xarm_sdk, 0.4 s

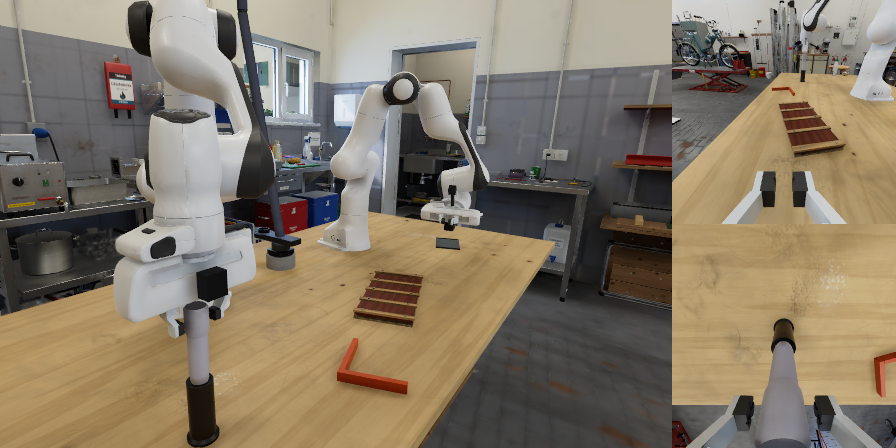R 447 -631 197, 1 0 -100, 1 100 0, 50. L 446 345 169, 17 -98 -14, -99 -17 0, 14. Camera 904 -931 464, -57 79 -23, 81 59 2
right.set_servo_cartesian([447.2, -631.2, 197.2, -179.9, 0.8, 179.7])
right.set_gripper_position(535)
left.set_servo_cartesian([445.7, 345.3, 169.0, 178.7, -82.0, -79.0])
left.set_gripper_position(145)

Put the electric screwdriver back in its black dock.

right.set_servo_cartesian([446.9, -631.3, 209.8, -179.9, 0.8, 179.7])
left.set_servo_cartesian([445.8, 345.3, 169.0, 179.1, -82.1, -79.3])
